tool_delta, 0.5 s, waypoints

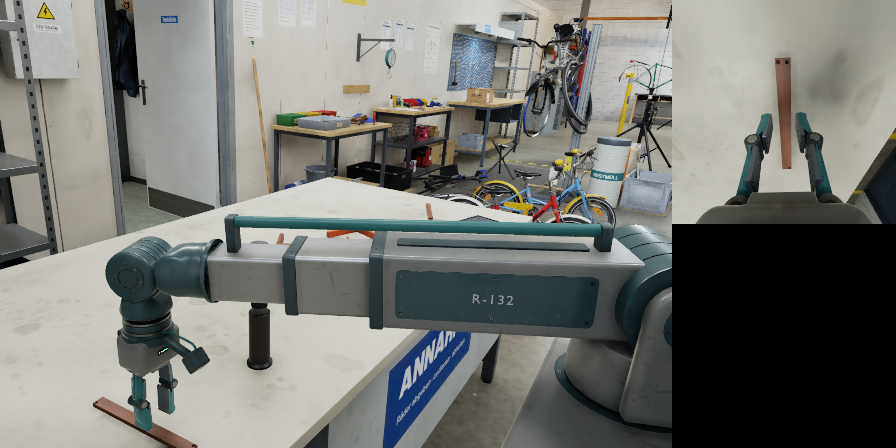R -245 498 602, 0 100 0, -48 0 -88, 30. Base. Camera 540, 1 31 95, 100 -4 0

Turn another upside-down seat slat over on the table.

R470501517
